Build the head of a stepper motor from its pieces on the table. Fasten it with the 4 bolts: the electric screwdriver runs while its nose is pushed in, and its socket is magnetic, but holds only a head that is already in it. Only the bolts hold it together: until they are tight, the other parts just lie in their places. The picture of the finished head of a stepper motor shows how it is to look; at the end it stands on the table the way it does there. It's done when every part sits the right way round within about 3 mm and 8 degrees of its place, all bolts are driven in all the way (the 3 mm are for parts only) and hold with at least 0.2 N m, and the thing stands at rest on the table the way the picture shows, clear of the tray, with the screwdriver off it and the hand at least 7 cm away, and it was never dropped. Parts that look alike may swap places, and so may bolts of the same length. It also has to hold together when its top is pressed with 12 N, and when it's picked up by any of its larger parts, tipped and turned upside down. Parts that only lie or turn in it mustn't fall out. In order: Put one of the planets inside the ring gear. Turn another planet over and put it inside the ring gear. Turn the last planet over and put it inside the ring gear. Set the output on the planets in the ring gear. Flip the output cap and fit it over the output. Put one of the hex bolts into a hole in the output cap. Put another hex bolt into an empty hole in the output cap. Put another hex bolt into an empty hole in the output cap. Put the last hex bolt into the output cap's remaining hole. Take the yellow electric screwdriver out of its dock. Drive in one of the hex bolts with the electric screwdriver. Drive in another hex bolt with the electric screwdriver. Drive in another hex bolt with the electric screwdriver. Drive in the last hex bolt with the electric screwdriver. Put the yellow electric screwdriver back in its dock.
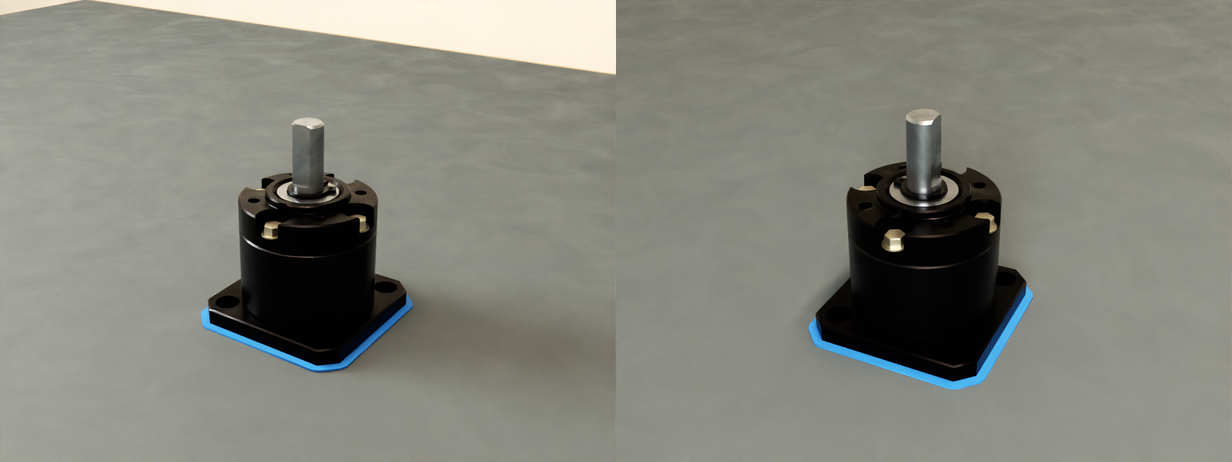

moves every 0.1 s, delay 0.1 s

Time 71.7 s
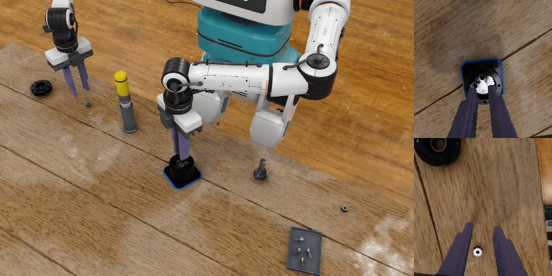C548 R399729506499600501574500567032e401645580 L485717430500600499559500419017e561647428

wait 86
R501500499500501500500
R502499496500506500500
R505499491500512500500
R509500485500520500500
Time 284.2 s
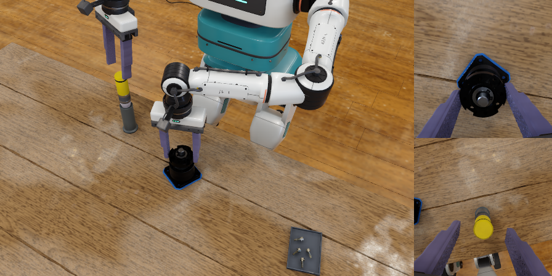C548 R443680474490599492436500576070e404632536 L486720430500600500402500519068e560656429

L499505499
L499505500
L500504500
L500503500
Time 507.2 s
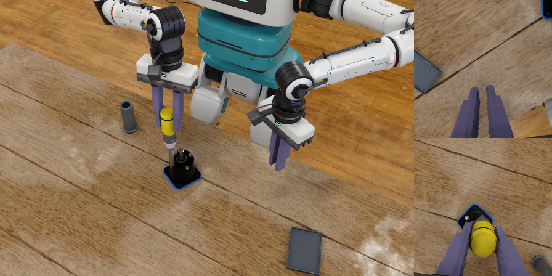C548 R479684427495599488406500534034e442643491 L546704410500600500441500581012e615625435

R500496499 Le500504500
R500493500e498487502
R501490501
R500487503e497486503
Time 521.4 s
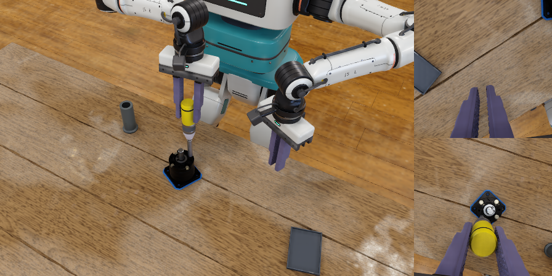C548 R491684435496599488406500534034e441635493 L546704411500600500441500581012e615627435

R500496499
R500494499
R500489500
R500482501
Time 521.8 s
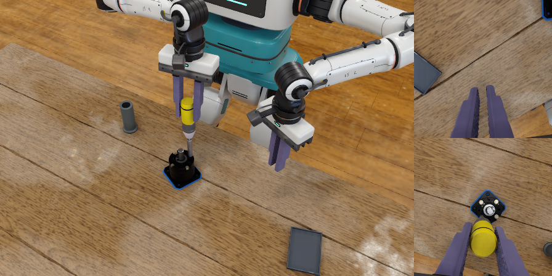C548 R490683434496599489406500534034e442634492 L546704410500600500441500581012e615627436

R499478502
R497476503500499500500e500482504
R494474505500498500500e497476508
R488472510500496500500e491475513
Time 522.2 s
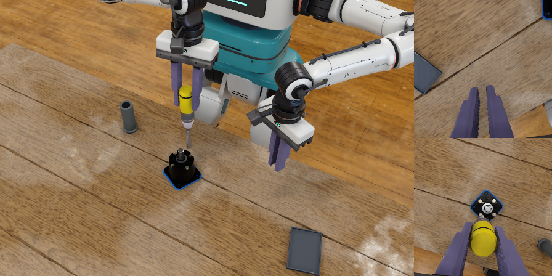C548 R490673435496599488405500533034e442629493 L546704410500600500441500581012e615627436

R481473516500494500500e483476518
R473476521500492500500e475482523
R467482526500490500500e469484529
R464489530501489500500
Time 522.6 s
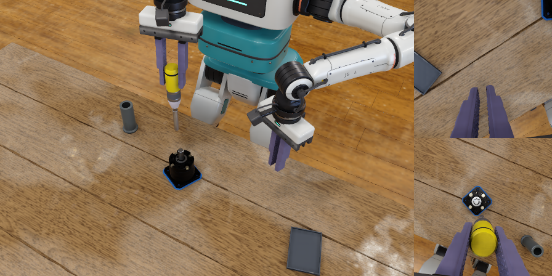C548 R480662443497599487403500523034e435619501 L546704410500600500441500581012e615627436

R463494531501488500500e466500532
R463498531501488500500
R462500530500489501500
R462503530500489501500
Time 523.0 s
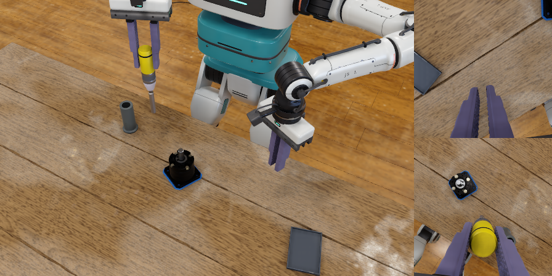C548 R463660456499599487400500505034e419618515 L546704410500600500441500581012e615626435

R463506532501489500500
R467509531501489500500
R472511526500491500500e483512534
R480511519500493500500
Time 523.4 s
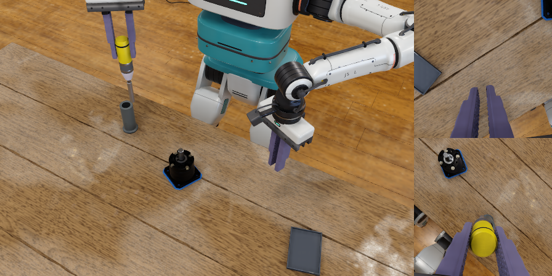C548 R447664469501599486401500488034e407625531 L545704410500600500441500581012e615626435

R487508513500495500500
R493505507
hold
R500500500501500501500
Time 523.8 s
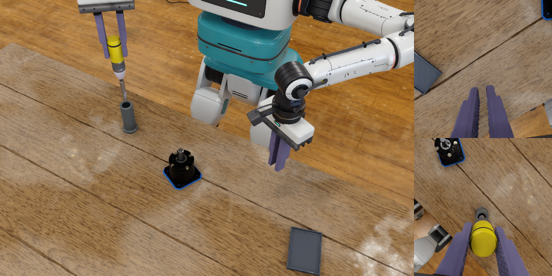C548 R442667474502599486402500482034e403628540 L546704410500600500441500581012e616627436

hold
R500499500500500500500
hold
hold
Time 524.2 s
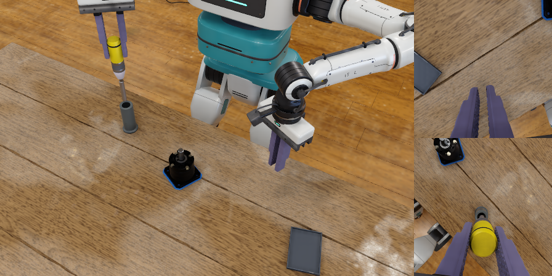C548 R442667474502599487402499482034e403628540 L546704410500600500441500581012e615627436

hold
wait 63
R501502500
R501506500
R499512500
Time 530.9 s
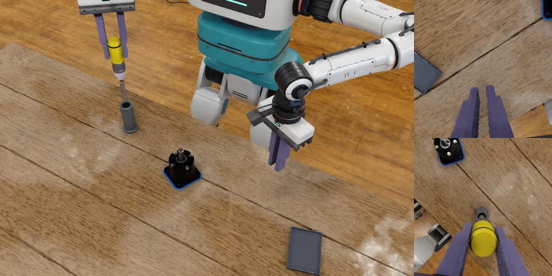C548 R442668474502599487402499482034e403629540 L546704410500600500441500581012e615627436

R499519499
R500526500
R501531500
R501534500
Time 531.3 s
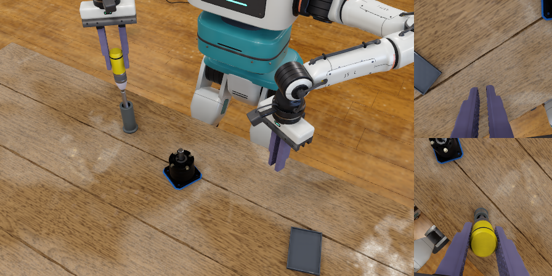C548 R442678474502599487402499482034e402633541 L546704410500600500441500581012e615627436

R500534501e497512506
R500528502
R500520502
R500514501
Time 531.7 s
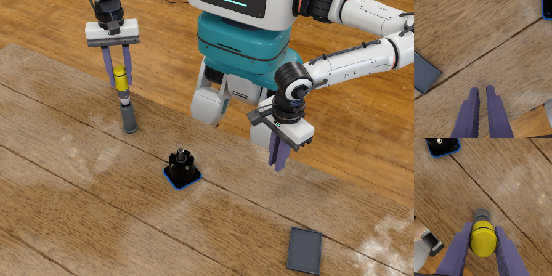C548 R442692474502599486402500482034e401638543 L546704410500600500441500581012e616627436

R500509501
R500505500
R500502500
R500500499
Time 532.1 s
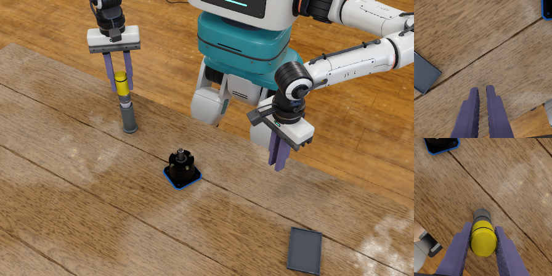C548 R442696474502599487402499482034e401641543 L546704410500600500441500581012e616627436

R500500499
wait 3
R500501499499500500526
hold
hold
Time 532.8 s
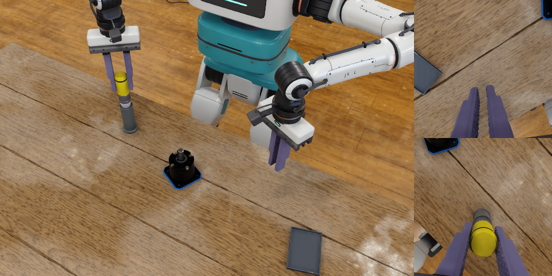C548 R442696474502599487402499482034e401641543 L546704411500600500441500581012e615627436

hold
hold
hold
hold
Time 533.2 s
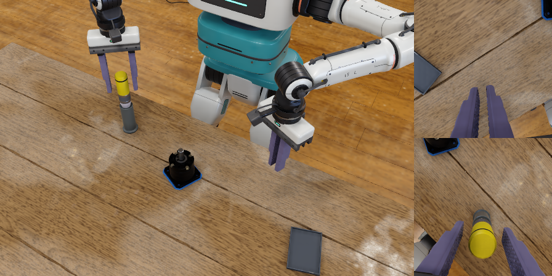C548 R442696474502599486402499482060e401641543 L546704410500600500441500581012e615627436

hold
R500498500
R500492500
R500484500
R500474501
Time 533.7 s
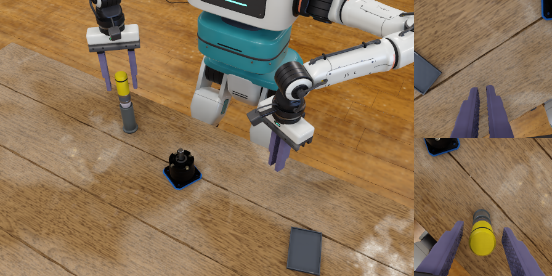C548 R442694474502599486402499482060e401640543 L546704410500600500441500581012e615627436

R501467501
R500465500
R499468500e503484497
R499476500
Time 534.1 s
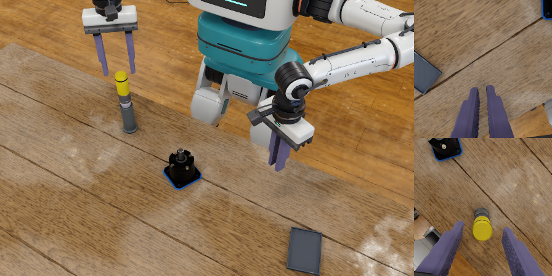C548 R442680474502599486402499482060e402635542 L546704410500600500441500581012e615627436

R500485499
R500493499
hold
R500500500
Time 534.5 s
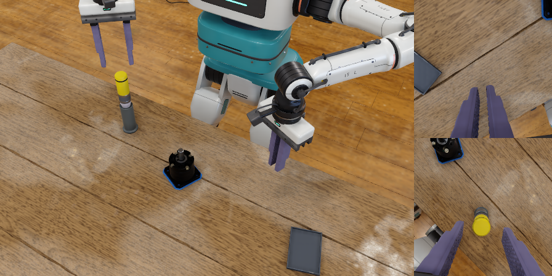C548 R441674474502599486402499482060e402631541 L546704410500600500441500581012e615627436

hold
hold
hold
hold
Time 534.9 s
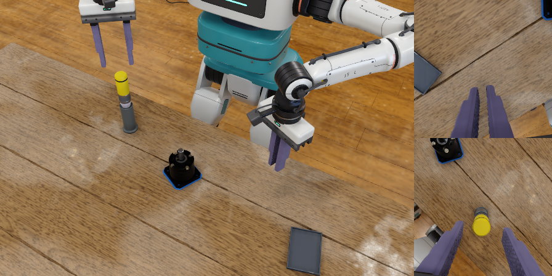C548 R442674474502599486402499482060e402631541 L546704410500600500441500581012e615627436

hold
hold
hold
hold
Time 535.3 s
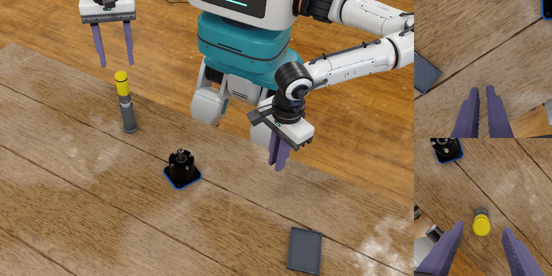C548 R442674474502599486402499482060e402631541 L546704410500600500441500581012e615627436

done
